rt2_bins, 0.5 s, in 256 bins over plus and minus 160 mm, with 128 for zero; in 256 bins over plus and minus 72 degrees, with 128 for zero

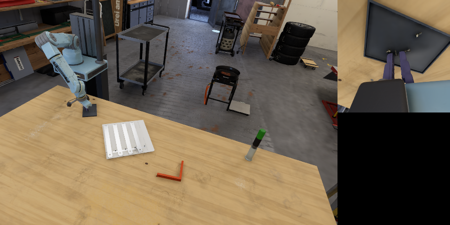R 423 375 777, -18 8 -98, 39 92 0, 12. Base. Camera 1415 1233 1691, -79 -19 -58, -32 94 12

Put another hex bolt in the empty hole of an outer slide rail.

0 118 133 157 126 123 128 212 128 128 128
